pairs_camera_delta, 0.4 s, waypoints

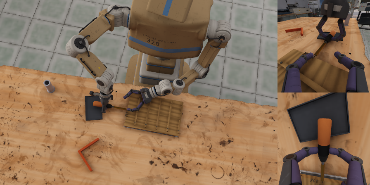R -187 77 1816, -7 48 87, 18 -85 49, 23, tips 0 -20 130, 0 19 130. L -63 60 1802, -90 38 21, -29 -89 35, 58, tips 0 38 146, 0 -37 146. Base. Camera 1742, 2 -37 -93

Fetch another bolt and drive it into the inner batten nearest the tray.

R: position x=-10 y=-3 z=+0 grip=-15 thumb thumb_x=+0 thumb_y=+13 thumb_z=-7 index index_x=+0 index_y=-21 index_z=-12 | L: position x=+0 y=+3 z=-3 grip=+1 thumb thumb_x=+0 thumb_y=+0 thumb_z=+0 index index_x=+0 index_y=+0 index_z=+0 | base forward=+0 left=+0 turn_left=+0.0
